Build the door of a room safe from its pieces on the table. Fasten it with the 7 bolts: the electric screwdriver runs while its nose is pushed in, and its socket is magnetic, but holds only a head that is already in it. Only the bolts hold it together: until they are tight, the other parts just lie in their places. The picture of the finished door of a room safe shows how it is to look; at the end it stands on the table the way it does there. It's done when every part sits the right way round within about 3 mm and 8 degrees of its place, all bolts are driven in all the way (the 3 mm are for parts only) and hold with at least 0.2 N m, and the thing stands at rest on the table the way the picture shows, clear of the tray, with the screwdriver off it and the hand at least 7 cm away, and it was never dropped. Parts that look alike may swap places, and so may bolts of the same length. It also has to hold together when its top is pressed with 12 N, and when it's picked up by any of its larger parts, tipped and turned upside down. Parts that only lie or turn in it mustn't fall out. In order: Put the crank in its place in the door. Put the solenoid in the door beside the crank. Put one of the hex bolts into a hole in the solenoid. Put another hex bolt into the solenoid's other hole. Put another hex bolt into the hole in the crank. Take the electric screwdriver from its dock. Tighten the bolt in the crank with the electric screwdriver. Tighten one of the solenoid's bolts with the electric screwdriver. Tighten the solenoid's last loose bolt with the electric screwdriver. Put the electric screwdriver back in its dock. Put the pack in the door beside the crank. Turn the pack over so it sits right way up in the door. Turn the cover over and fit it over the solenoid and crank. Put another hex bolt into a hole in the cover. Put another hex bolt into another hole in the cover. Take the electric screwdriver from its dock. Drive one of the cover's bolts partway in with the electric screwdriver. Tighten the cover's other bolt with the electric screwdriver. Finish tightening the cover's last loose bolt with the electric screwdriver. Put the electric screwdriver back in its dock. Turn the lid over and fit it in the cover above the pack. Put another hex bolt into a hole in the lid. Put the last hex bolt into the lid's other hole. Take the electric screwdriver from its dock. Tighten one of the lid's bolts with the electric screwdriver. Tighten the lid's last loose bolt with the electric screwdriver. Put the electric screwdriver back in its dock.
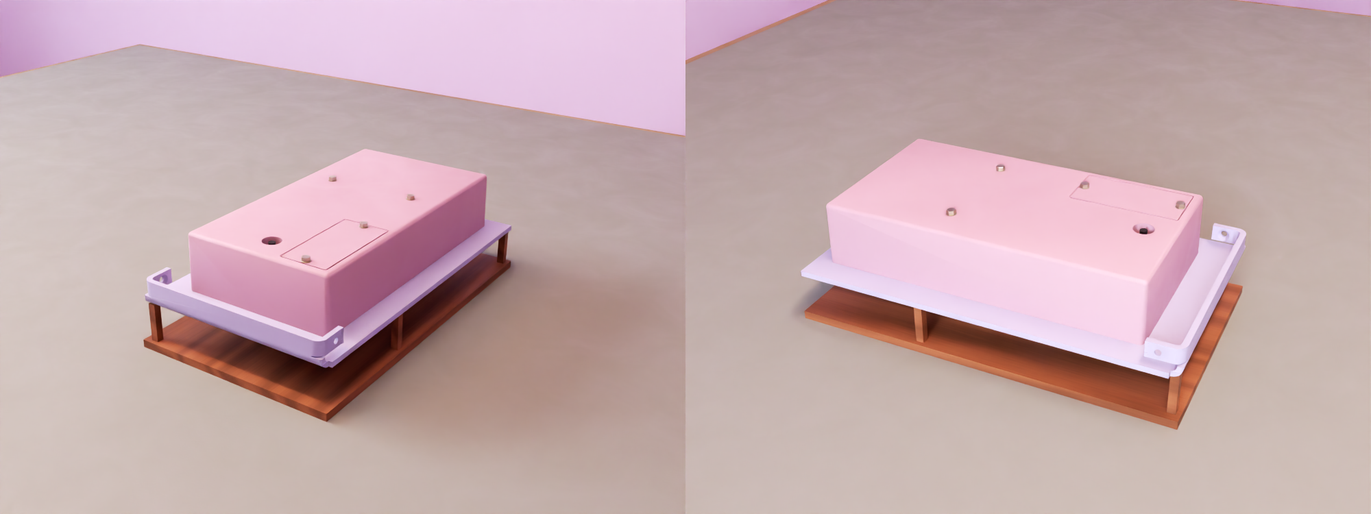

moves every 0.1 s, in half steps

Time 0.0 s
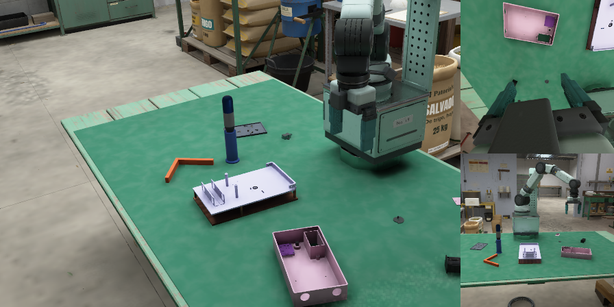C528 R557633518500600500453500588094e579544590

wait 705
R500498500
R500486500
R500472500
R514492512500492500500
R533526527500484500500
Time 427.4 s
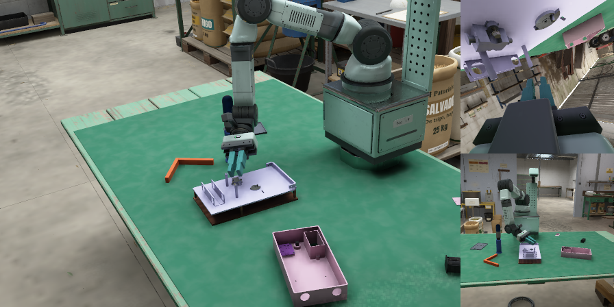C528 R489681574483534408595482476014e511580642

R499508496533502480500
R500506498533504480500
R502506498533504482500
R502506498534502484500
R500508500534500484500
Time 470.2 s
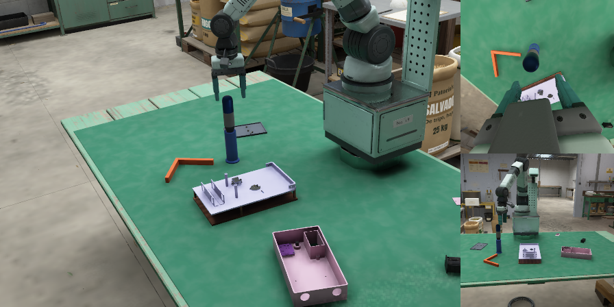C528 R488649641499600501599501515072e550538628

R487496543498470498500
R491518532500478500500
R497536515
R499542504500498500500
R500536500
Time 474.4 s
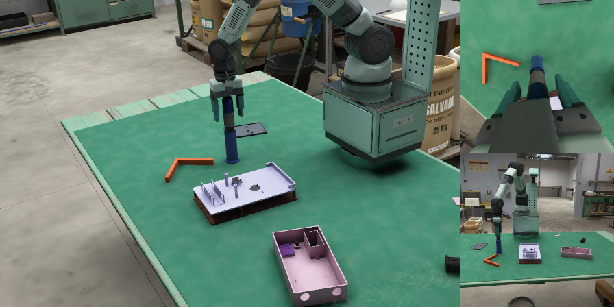C528 R486671648500600500595500531072e534548632

R500500500500500500460
R500500500500500500460
R500500500500500500460
R500500500500500500460
R500500500500500500460
R500500500500500500464
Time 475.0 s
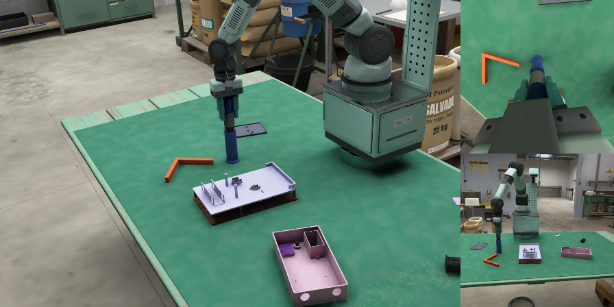C528 R486671648500600500595500531035e534548632

hold
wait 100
R500492500
R500476500
R500452500
R500430500
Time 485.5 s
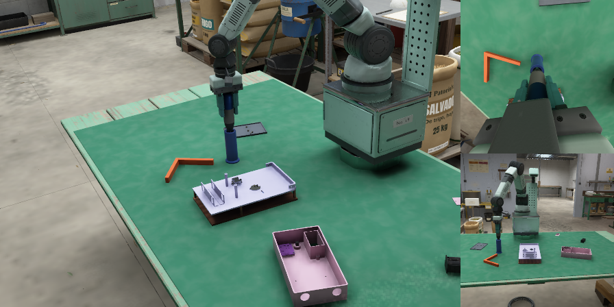C528 R486666648500600500595500531035e537546632

R502412498
R502402498
R501400496500498500500
R499398494500496500500
R501418482500486500500
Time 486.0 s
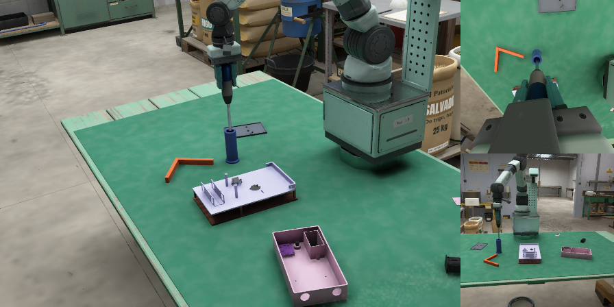C528 R486641647500600500595500532035e552536633

R504456457500470500500
R510496433500458498500
R514518418500450500500
R514526410500444500500
R517526403500438500500
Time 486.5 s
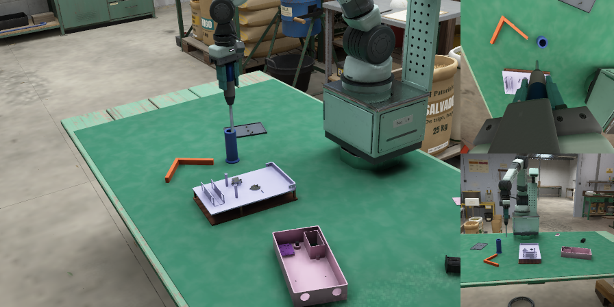C528 R489639629500600500574500567035e556534629

R519524401500438500500
R524526398500436500500
R526528404500438500500
R524528406498440500500
R522524417498446500500
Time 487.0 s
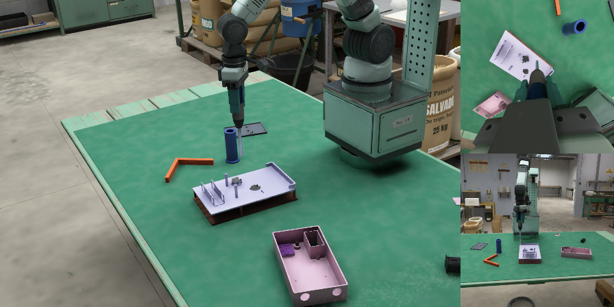C528 R494646605499600500531500595035e555536622

R523520423500452500500
R521516435500458502500
R516512452500468500500
R512516465500476500500
R508524474500484500500
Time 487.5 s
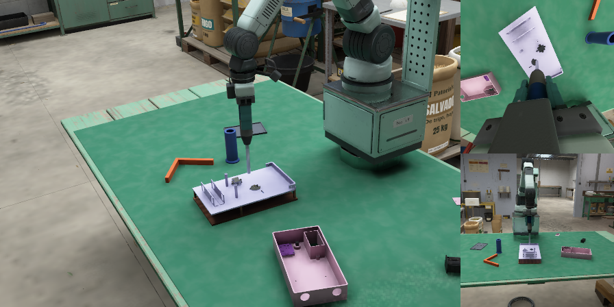C528 R499652587499600500490500600035e554539616

R505530483498490500500
R501526494
R498518502
hold
hold
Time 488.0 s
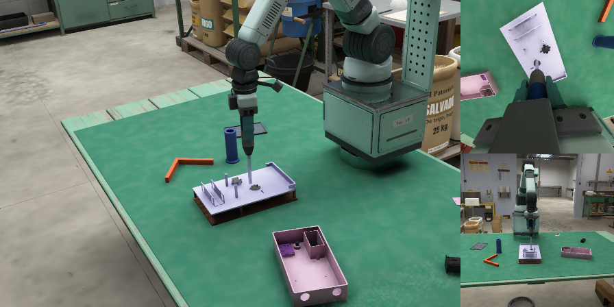C528 R500658585499600499486501599035e551542614

hold
R500498500
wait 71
R500498498502500500500
R499500496504500497500
R497500494505500495500
R497500494505500495500
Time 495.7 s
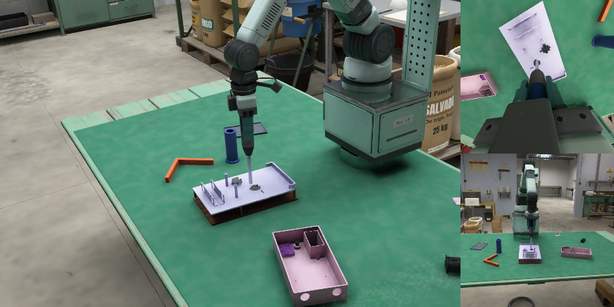C528 R500658585501600501486499599035e550543612

R497502494503500495500
R497502494503500495500
R497500494505500495500
R497500494505500495500
R497502494503500495500
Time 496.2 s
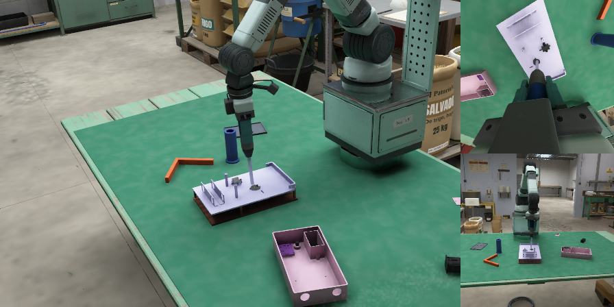C528 R499659583505600506486495599035e548545610

R497502494503500495500
R497500492505500495500
R497500492505500495500
R497500494505500495500
R497502494505500495500
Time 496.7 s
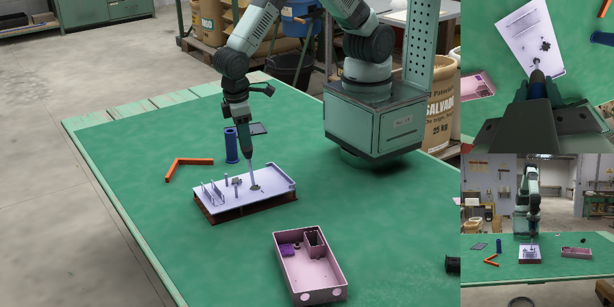C528 R498660582510599510485492599035e545549607

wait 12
R500498498
hold
hold
R500496498
hold
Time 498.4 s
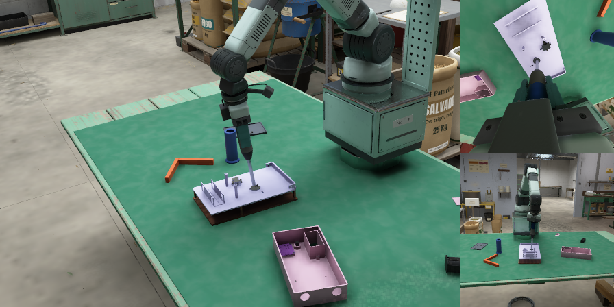C528 R498660581511599511485491598035e545550606

R500498500
hold
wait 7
R500504500
R502512502
R502514502
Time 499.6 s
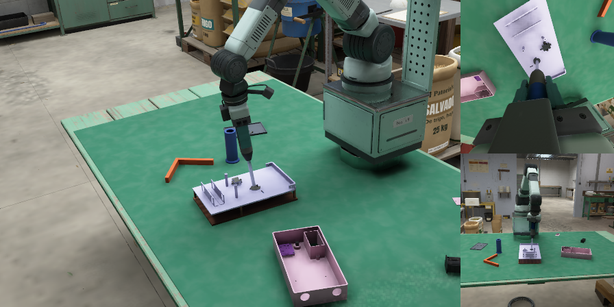C528 R498661581511599511485491598035e545550606

R502514502
R502512502500500498500
hold
R506510497
R504510497
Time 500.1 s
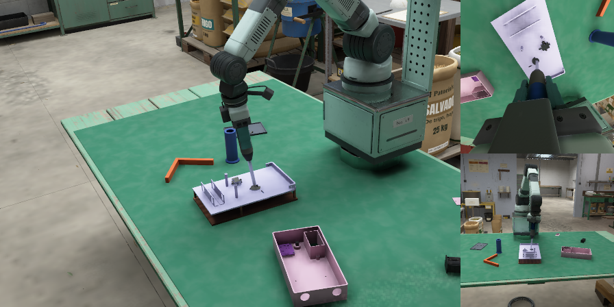C528 R498662581512598512485490598035e544551605

hold
hold
hold
R502508502
R502510502
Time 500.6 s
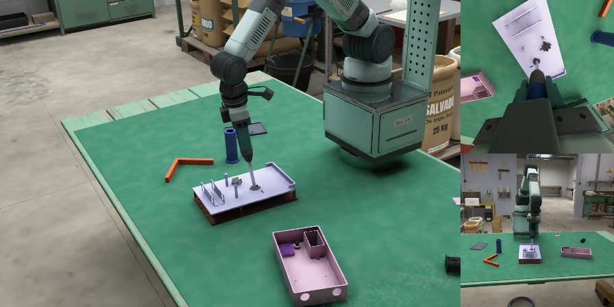C528 R498662581512599512485490598035e544551605

hold
hold
R504510499
hold
hold
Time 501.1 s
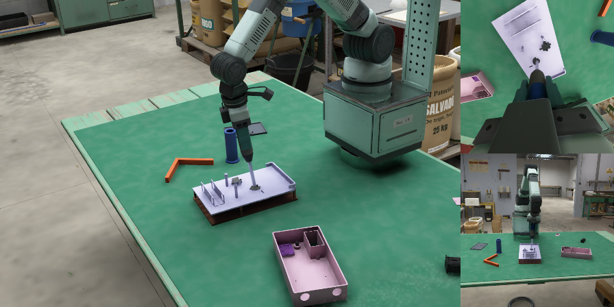C528 R498662581512599512485490598035e544551605

hold
hold
hold
R502508500
R505506503496500503500
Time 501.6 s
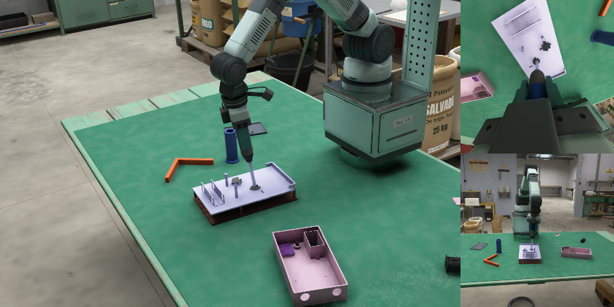C528 R498662581512599512485490598035e544551605

R507502507493500505500
R510502508491500508500
R512506508491500508500
R509508506493500507500
R509508506493502507500
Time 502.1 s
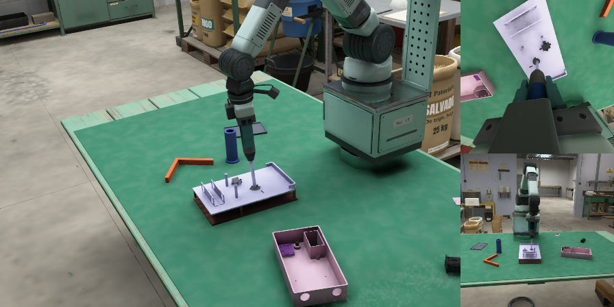C528 R500662583506600507485494599035e547547609

R510508508491502508500
R510508508491500508500
R509508506491500508500
R509508506491500508500
R507508505
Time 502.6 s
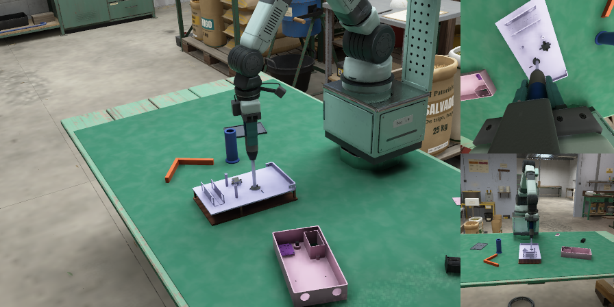C528 R503662585500600500485500599035e550543612

hold
hold
R502508500
R502510500
hold
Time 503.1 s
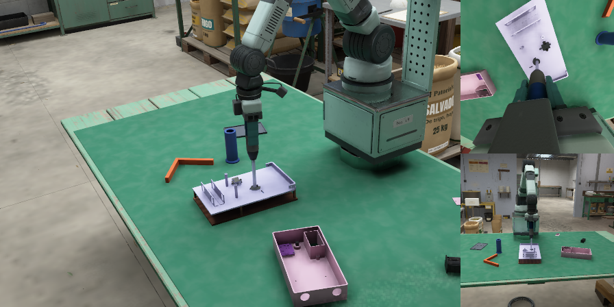C528 R503663586499600499486500599035e550543613

hold
hold
hold
hold
hold
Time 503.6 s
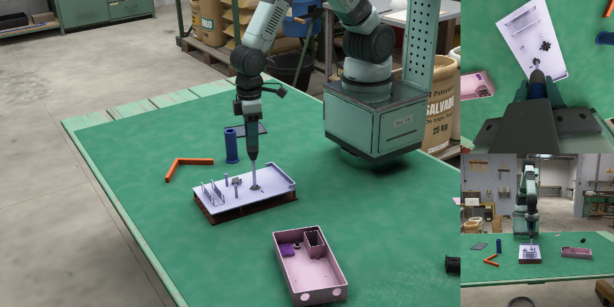C528 R503663586499600500485500599035e550543613

R502510500
hold
hold
hold
hold
R502508500
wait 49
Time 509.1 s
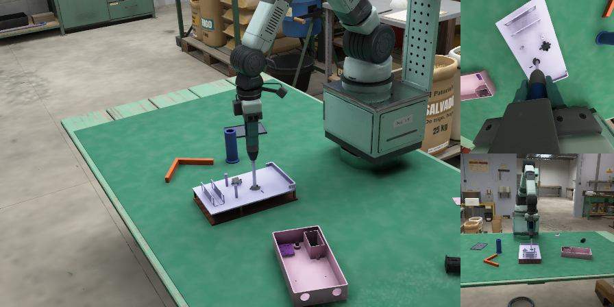C528 R503663586499600499486500599035e550543613

hold
hold
hold
hold
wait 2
R502500500
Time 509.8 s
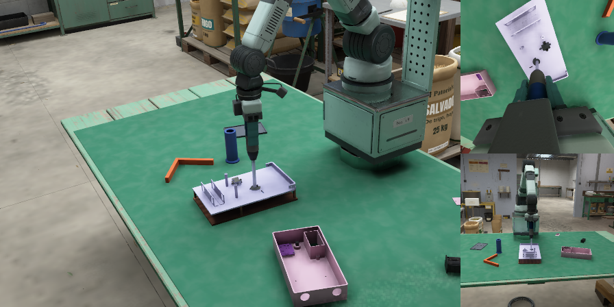C528 R503663586499600499486500599035e550543613

R502486500
R493478505
R479472518
R462476527
R453486531502500500500
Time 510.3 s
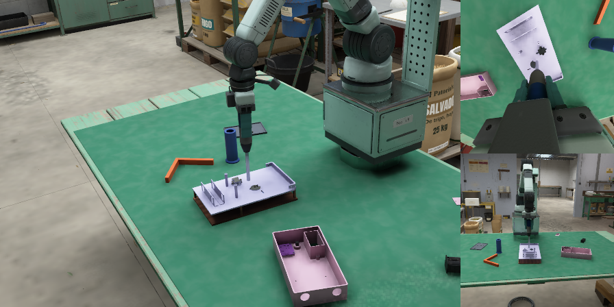C528 R497658590499600499485501599035e550541616

R456492528
R462494525
R475502517500500500500
R489508508
R496506503
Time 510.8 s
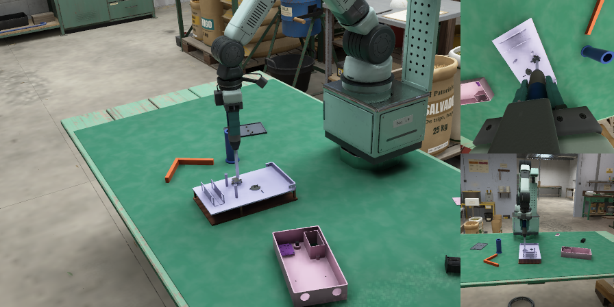C528 R490658595500600500485500599035e545544618

R498502502
hold
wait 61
R502498500
R504500499
R506500501
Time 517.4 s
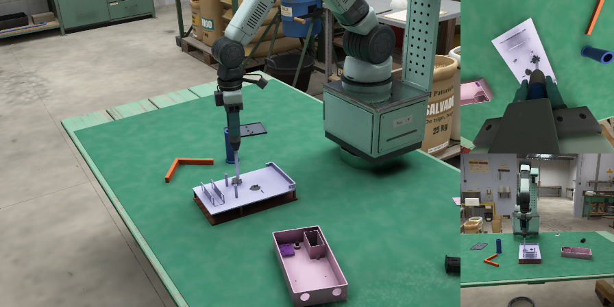C528 R491659595500600500485500599035e545544618

R506500501
R506498501
R508500501498500498500
R508500501
R504498501
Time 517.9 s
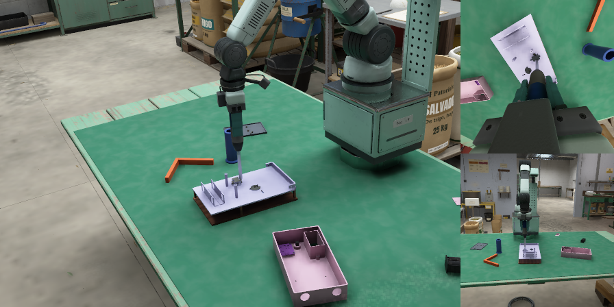C528 R493659595500600499485501599035e546543618

hold
hold
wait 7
R498498500
R496498501
hold
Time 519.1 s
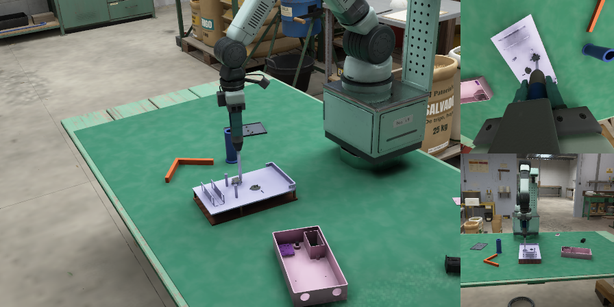C528 R492659595500600499485501599035e545543618

hold
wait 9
R500502500
R500508500
R500514500
R500516500
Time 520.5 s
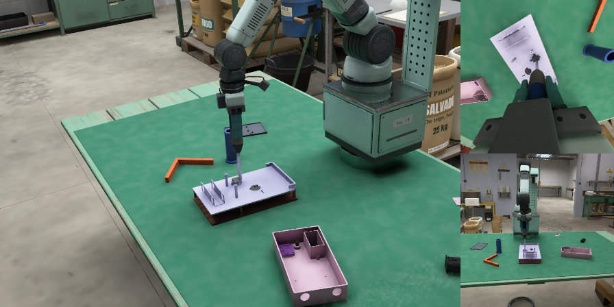C528 R492661595500600499485501599035e545544618

R500514500
R502508500
hold
R502508500
hold
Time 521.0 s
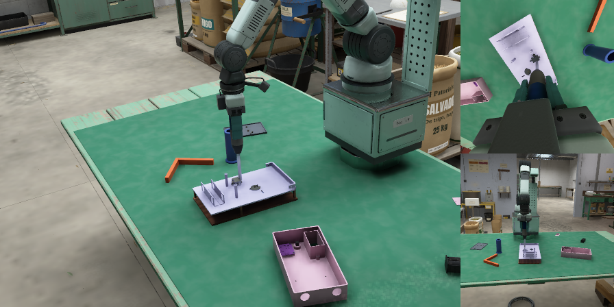C528 R492662595500600499485501599035e544544618

hold
R502508500
R502510500
hold
hold
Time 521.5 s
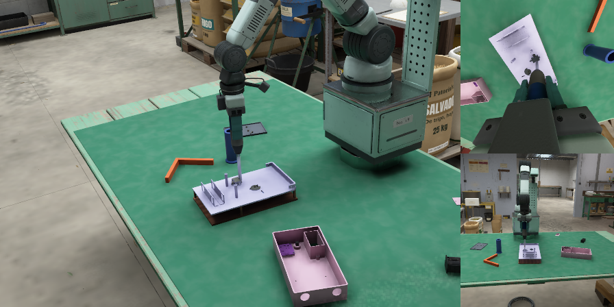C528 R492662595500600499485501599035e544545618

hold
hold
R502510500500500502500
R502510498502500502500
hold
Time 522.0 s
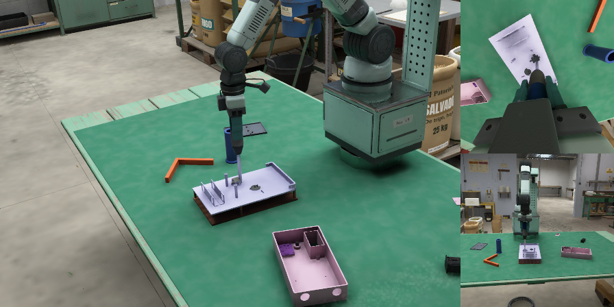C528 R492662595500600500485500599035e544545617

hold
hold
hold
hold
hold
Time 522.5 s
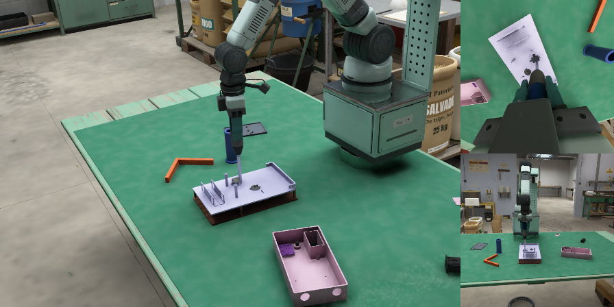C528 R492662595500600500485500599035e544545617

hold
R502510502
hold
hold
hold
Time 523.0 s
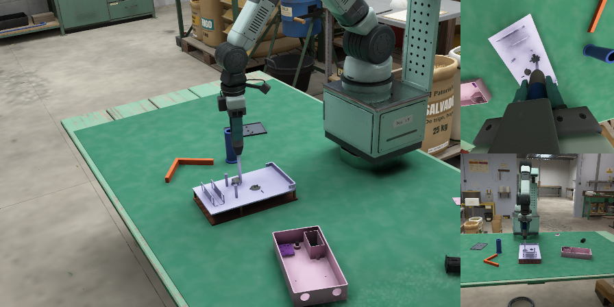C528 R492663595499600500485500599035e544545617

hold
hold
R500510500
hold
hold
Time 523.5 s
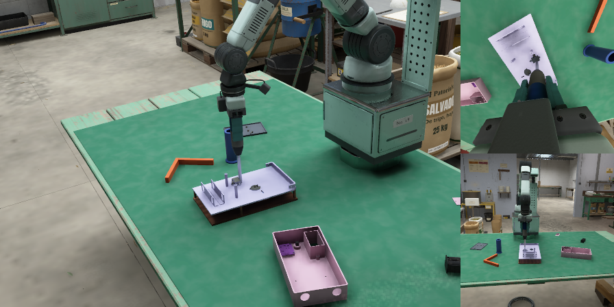C528 R492663595500600500484500599035e544545616

hold
hold
hold
hold
hold
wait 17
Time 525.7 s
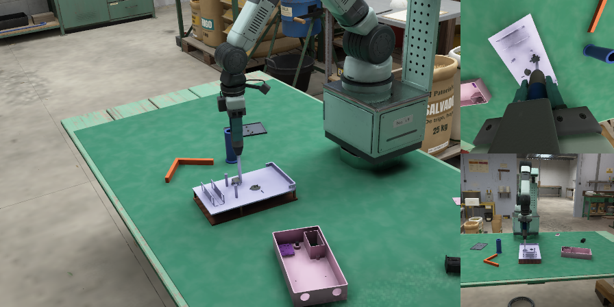C528 R492663595500600500485500599035e544545616

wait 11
R500506502
R502494502
R498482500
R490474502
R478468502
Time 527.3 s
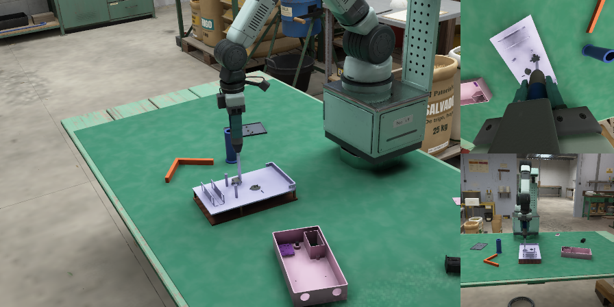C528 R492660595500600500485500599035e545544617

R470476503
R472490501
R482504501
R492510499
hold
